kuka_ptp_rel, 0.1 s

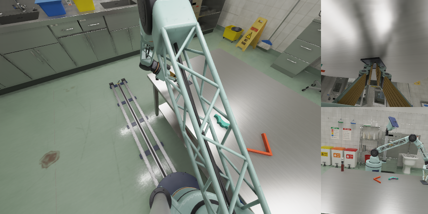R joints -58 58 87 -58 69 143, 693 544 32, 57 -59 -58, 72 69 1, 13. Torso joints 8. Base. Head 38 56. Camera 36 254 666, 44 35 -83, 62 -79 0

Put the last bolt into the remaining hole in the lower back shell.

PTP_REL {A1 0.00, A2 0.10, A3 -0.03, A4 -0.02, A5 -0.03, A6 0.05}
